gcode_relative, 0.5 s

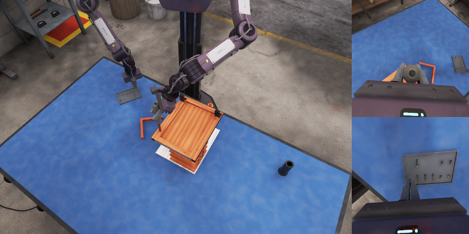R 276 -292 39, -1 0 -100, 61 -79 0, 2. L 646 -20 319, 30 -51 -81, -86 -50 0, 29. Base. Camera 1208 247 1186, -54 -16 -83, -23 97 -4

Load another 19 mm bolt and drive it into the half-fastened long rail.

T1 G91 G1 X12.4 Y9.4 Z40.2 A2.7 B-2.9 C0.2 S4.9
T2 G91 G1 X2.4 Y0.5 Z32.3 A0.0 B0.0 C0.0 S0.1
